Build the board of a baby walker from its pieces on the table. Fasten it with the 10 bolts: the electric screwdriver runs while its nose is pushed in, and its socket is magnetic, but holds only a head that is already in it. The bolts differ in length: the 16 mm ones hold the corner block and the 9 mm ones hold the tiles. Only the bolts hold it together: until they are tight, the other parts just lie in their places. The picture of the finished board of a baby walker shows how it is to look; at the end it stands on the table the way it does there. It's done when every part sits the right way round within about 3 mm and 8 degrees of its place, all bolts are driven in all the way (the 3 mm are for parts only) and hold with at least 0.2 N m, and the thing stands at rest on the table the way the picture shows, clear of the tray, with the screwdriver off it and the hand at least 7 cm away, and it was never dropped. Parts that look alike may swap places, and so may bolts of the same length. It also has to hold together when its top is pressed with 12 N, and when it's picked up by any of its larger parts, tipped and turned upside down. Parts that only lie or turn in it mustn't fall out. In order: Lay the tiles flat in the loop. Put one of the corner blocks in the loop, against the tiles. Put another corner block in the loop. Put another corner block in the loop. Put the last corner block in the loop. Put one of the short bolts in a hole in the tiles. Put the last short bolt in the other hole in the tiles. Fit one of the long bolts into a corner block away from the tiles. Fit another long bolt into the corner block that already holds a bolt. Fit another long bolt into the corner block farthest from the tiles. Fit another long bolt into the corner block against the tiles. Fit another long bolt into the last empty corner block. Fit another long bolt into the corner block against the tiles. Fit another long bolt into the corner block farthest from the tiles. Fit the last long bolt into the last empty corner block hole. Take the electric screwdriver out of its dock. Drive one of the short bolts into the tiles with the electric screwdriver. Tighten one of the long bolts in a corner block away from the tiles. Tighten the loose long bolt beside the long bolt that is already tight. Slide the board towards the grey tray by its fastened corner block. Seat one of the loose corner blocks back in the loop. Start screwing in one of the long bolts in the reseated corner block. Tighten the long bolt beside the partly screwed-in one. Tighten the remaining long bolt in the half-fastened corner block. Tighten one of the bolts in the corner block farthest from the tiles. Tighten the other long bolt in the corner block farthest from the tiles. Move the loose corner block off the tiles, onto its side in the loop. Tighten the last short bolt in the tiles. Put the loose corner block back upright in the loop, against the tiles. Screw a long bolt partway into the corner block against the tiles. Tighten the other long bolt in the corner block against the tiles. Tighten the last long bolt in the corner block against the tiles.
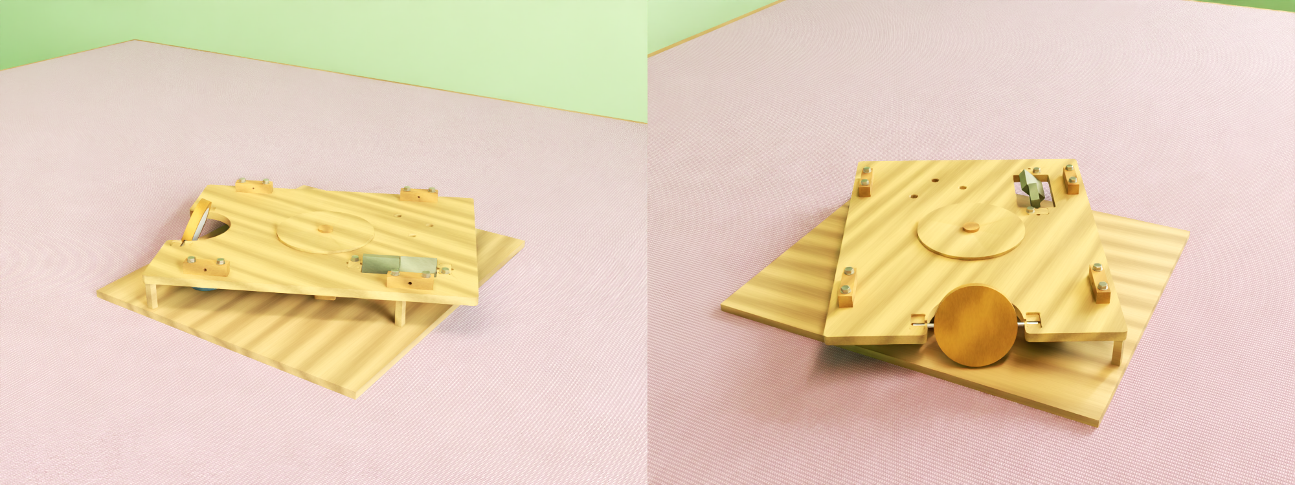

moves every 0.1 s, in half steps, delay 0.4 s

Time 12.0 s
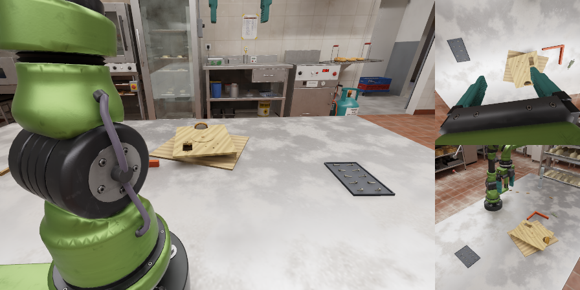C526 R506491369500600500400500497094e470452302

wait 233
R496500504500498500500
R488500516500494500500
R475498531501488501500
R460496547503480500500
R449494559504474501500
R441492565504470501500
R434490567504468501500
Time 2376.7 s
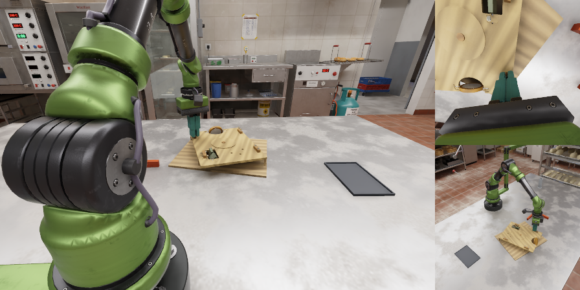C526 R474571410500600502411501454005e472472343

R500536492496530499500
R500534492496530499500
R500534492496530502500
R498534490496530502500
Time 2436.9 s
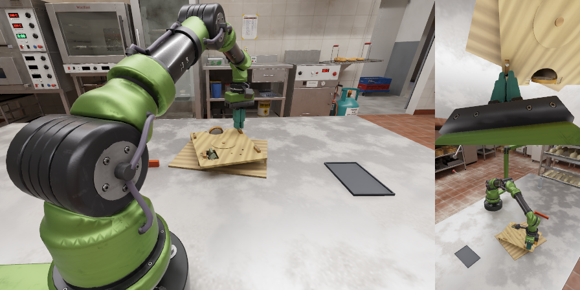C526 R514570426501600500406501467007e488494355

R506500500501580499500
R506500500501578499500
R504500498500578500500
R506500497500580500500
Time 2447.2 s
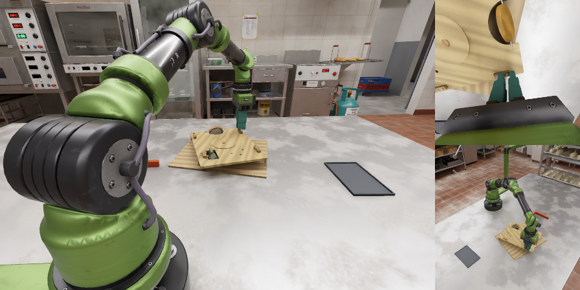C526 R516570425500600500476500597011e483494357

R497500503500420500500
R496500502500420500500
R494500500500420500500
R494500500499420499500
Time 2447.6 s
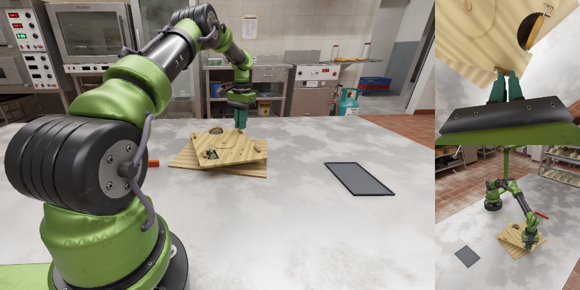C526 R516570426501600500426500567011e485495356

R496500499499420499500
R496500499499420501500
R496500499499420501500
R496500499500420500500
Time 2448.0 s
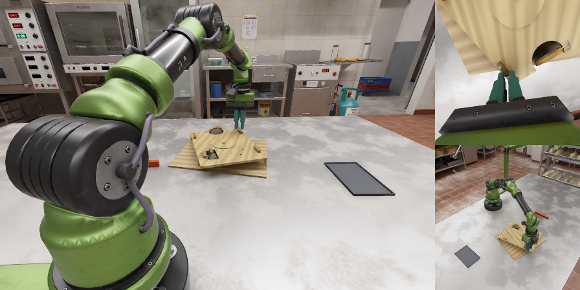C526 R515570426500600501401500514011e487494355

R497500497500420500500
R499500499500420500500
R497500497500420500500
R496500496500420500500
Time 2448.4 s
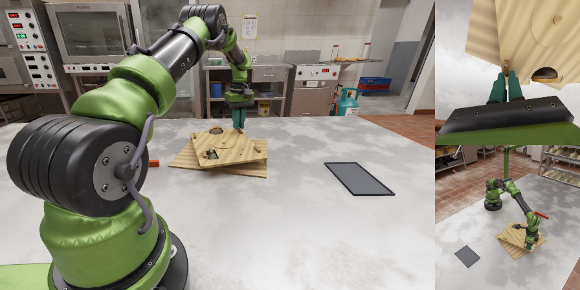C526 R514571426500600500410500457011e489494355

R498500496500420500500
R501500496500420500500
R500500497500420500500
R500500497500420500500
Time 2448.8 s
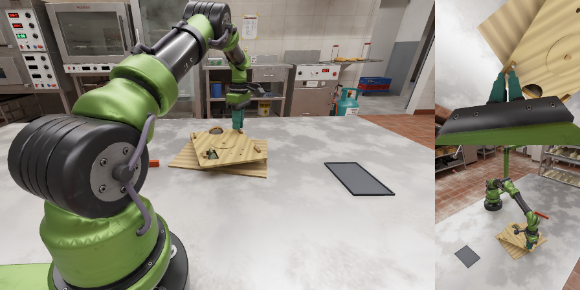C526 R513570425500600500449500414011e491494353

R501500496499422499500
R501500496499436499500
R501498499500452500500
R503498500500474500500
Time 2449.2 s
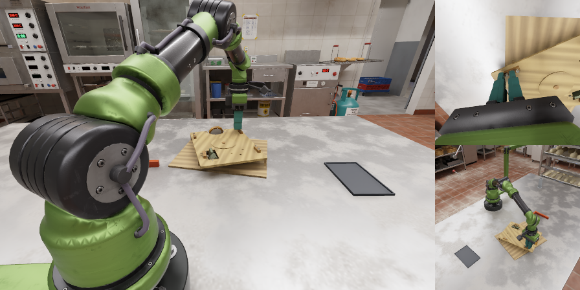C526 R513570425500600500506500400011e493493352

R500500500500490500500
hold
hold
hold
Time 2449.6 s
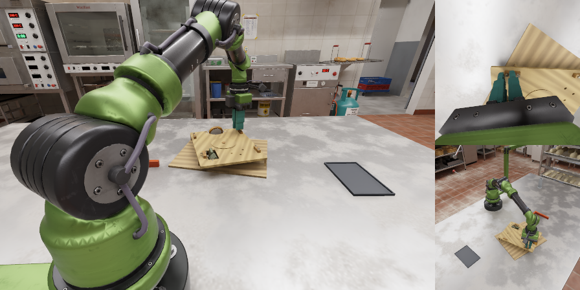C526 R513570424500600500547500412011e494493351

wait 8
R500500500500500500497
R500500500500500500508
hold
hold
R500500500500500500497
hold
hold
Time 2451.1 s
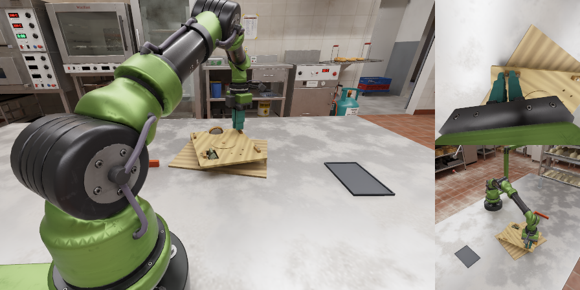C526 R513570424501600500549499413011e495493351

R500500500500500500508
R500500500500500500497
hold
R500500500500508500500
R499500501500524500500
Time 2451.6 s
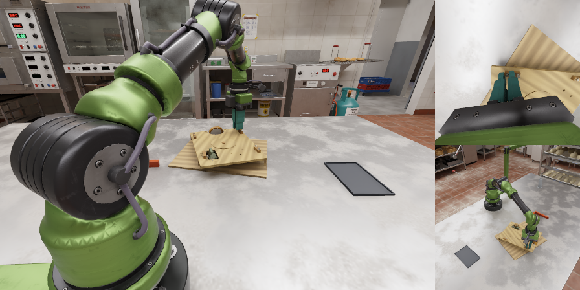C526 R513570424501600500548499413007e495493351

R497500503500542500508
R499500504501562501508
R499500504501574501500
R500500506500580500500
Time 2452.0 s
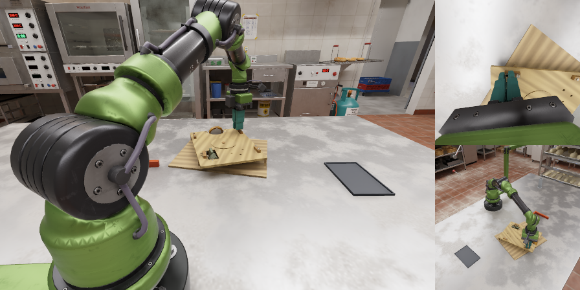C526 R513570424501600500547499412007e494493351

R500502506500580500500
R500500506501580499500
R500500506501580499500
R502500504501580501500
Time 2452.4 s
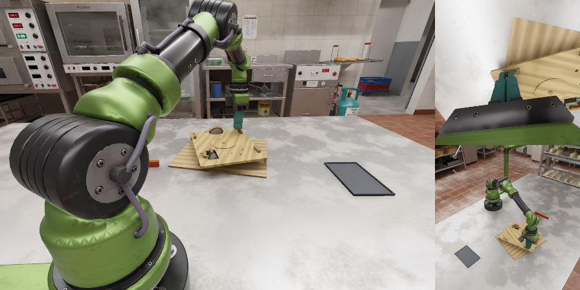C526 R513570424500600500507500400006e493493352

R503500503501580501500
R503500503500580500500
R504502501500580500500
R504500501501580499500
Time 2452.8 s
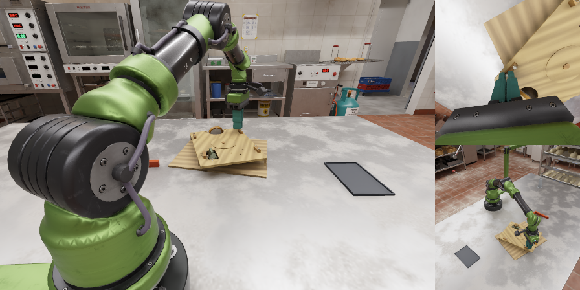C526 R513570425501600500450500414006e490494354

R504500501501580499500
R504502501500580500500
R506502500500580500500
R506502500500580500500
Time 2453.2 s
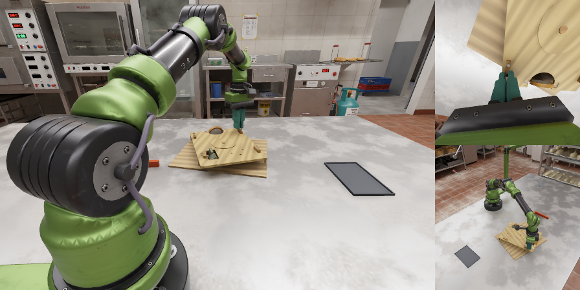C526 R514570426500600500410500456006e489495355

R506502500501580499500
R504502498501580499500
R506500497501578499500e499496499
R506502497500578500500
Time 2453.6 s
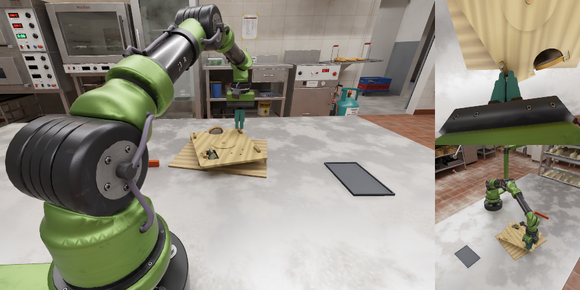C526 R515570426500600500401500514006e487495356

R506502497500580500500
R504502496501580499500
R504502496501580499500
R504502496500580500500
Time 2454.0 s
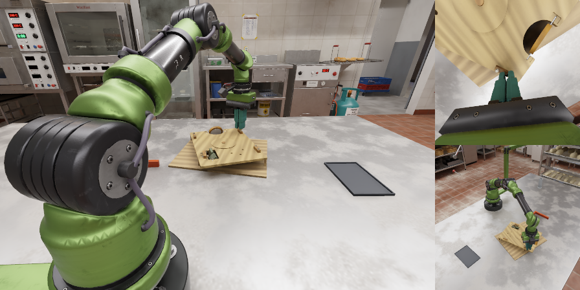C526 R515570426501600500425500566006e485495356

R503502497500574500500
R503500497500558497500
R503500497500538497515
R501500499500518500505
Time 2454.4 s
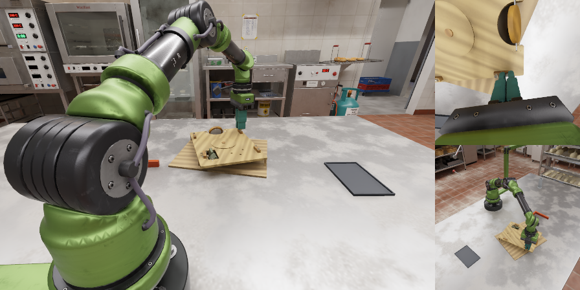C526 R516570425500600500475500597007e484494356

hold
hold
hold
R500500497499500499497
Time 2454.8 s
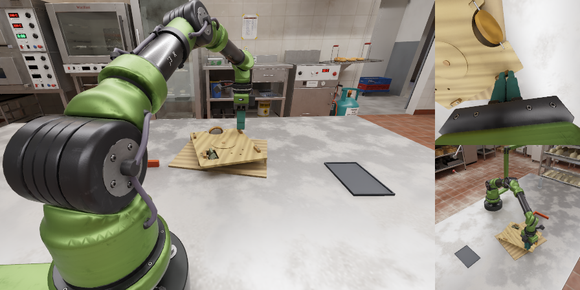C526 R516570424501600500518500598006e481494357

hold
hold
R499500501500492500500
R499500501500476500497
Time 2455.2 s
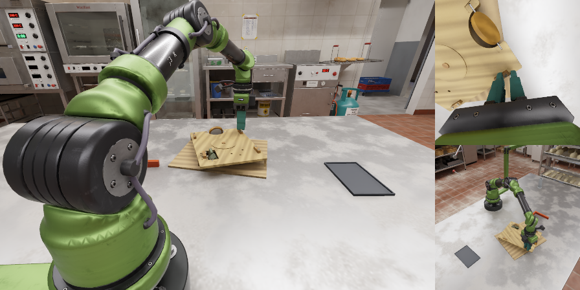C526 R516570424500600500520500598011e482494357

R500502503500458500500
R500502503500438500500
R500502503500424500500
R499500504499420501500
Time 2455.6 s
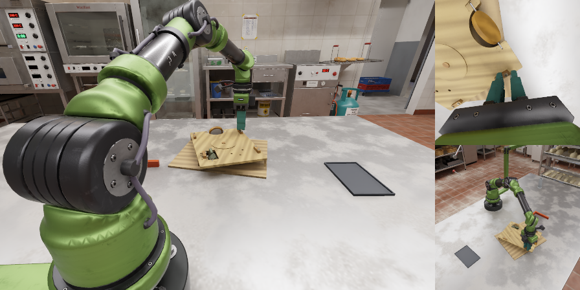C526 R516570424501600500518500598018e481494357

R499498504500420500497
R497500503500420500500
R497500503500420500500
R497502503499420499500
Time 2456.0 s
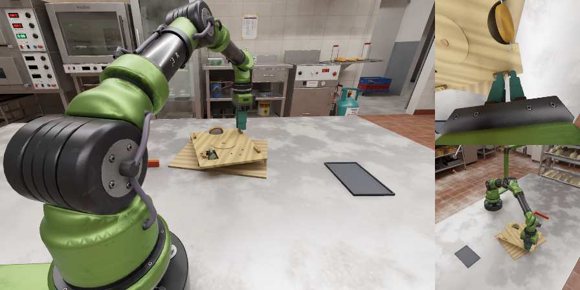C526 R516571425501600500476500597015e483494356

R496500502499420499500
R496498502500420500500
R496498502499420501500
R496500502500420500500
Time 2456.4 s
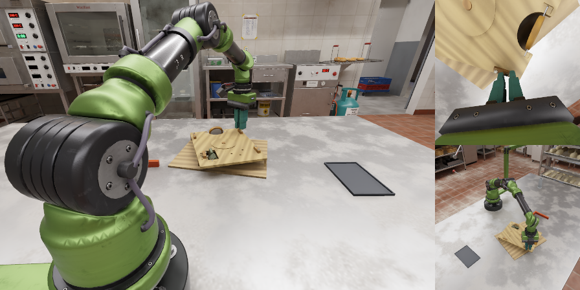C526 R516571426500600500426500567012e486495356

R494500500500420500500
R496500499500420500500
R496500499499420499500
R496500499499420499500
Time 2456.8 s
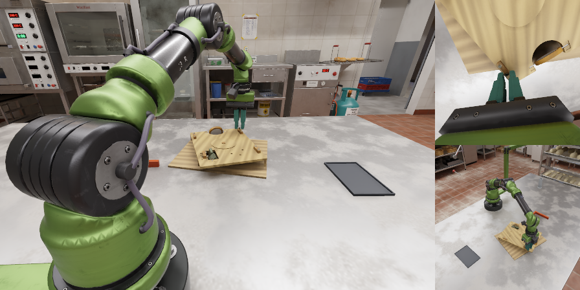C526 R515570426500600500401500514012e488495355

R496500499500422500500
R497500497500422500500
R498500496500420500500
R498500496500420500500
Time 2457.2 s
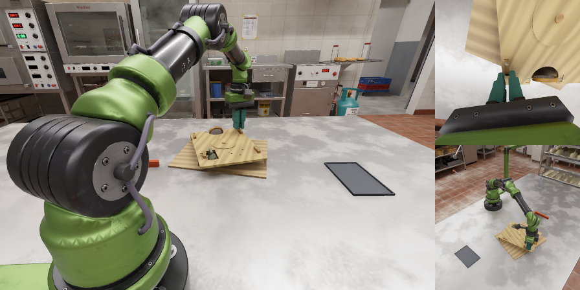C526 R514570426500600500407500463012e489494354

R500500497500420500500
R498500496497420500500
R501500496499420499500
R501500496500420500500
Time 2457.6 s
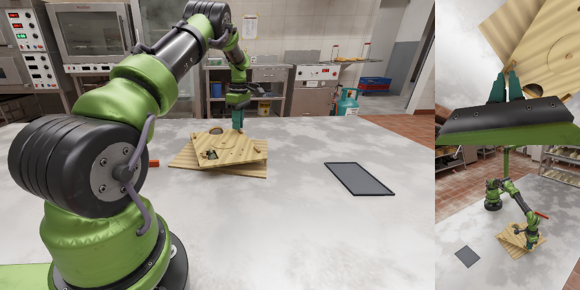C526 R513570425500600500449500414012e491493353

R500500497500428500500
R500500497500442500500
R501500499500462500500
R500500500500482500500
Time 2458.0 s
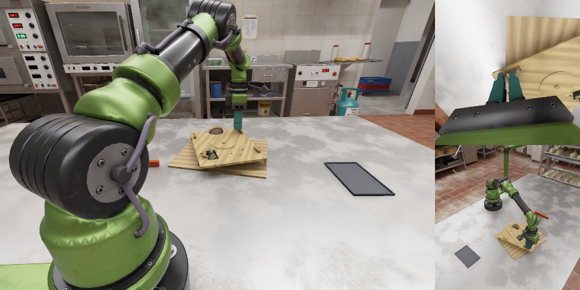C526 R513570425501600500505500400012e493493352

hold
hold
hold
hold
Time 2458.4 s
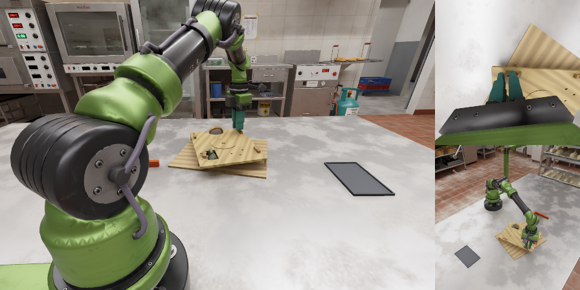C526 R513570424501600500547500412012e495493351

hold
hold
hold
hold
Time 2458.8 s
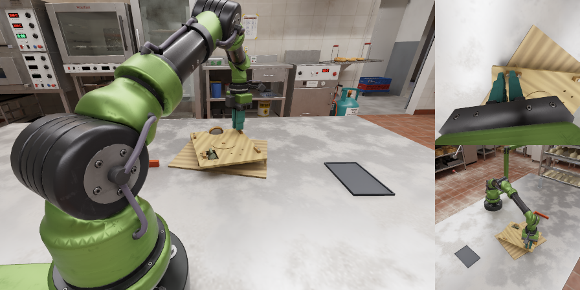C526 R513570424501600500549500413012e495493351

hold
hold
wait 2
R500500497
R500500497500500500497
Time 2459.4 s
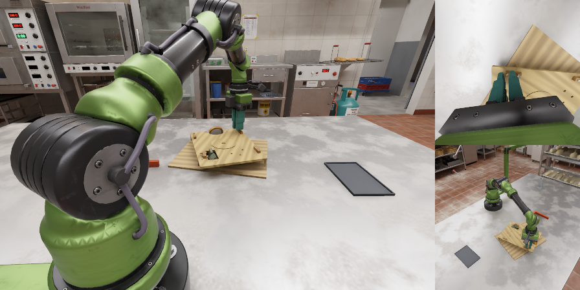C526 R513570424501600500549500413012e495493351

hold
hold
hold
R500500500500500500497
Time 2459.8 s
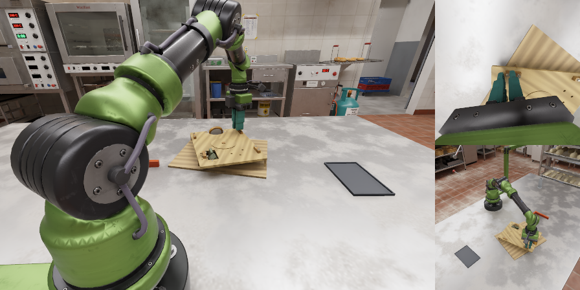C526 R513570424501600500549500413012e495493351

hold
R499500501500502500500
R499500501500514500500
R499500501500530500500
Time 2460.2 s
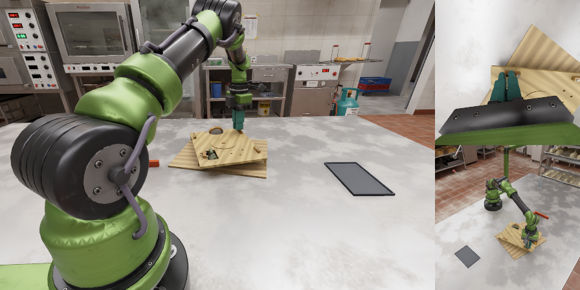C526 R513570424501600500548500413006e495492351

R499500501501550501508
R499500504501568501500
R499498504500578500500
R499498504500580500500
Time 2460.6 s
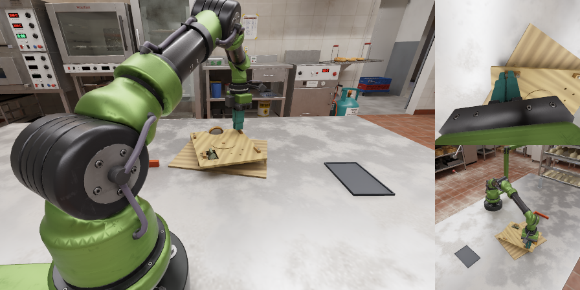C526 R513570424501600500542499409006e495492351

R499500504500580500500
R502500504500580500500
R502500504500580500500
R502500504501580501500
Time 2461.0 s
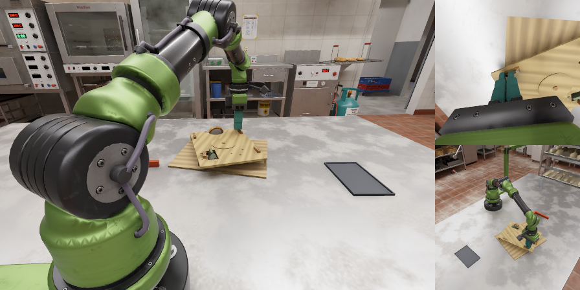C526 R513570424501600500493500400006e493493352

R503500503501580501500
R503500503500580500500
R503500503500580500500
R503500503501580499500
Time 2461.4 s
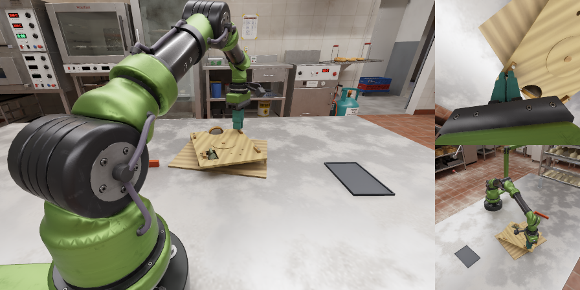C526 R513570425500600500439500421006e490493353

R506500503501580499500
R506500503500580500500
R506500503501580501500
R506500503503580500500
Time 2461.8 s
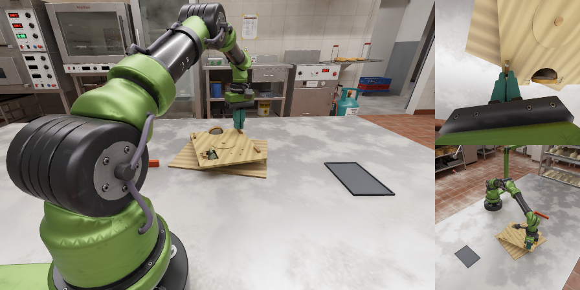C526 R514570426500600500405500469006e489494355

R506500500501578499500
R506500500501578499500
R504500498501580499500
R506500497501580499500
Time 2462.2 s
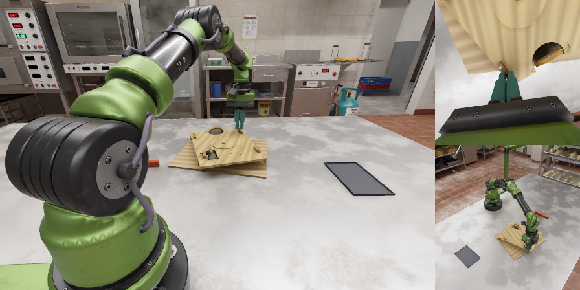C526 R515570426500600500404500527006e487495356

R504500496501580499500
R504500496500580500500
R503500494500580500500
R501500496500580500500e494496500
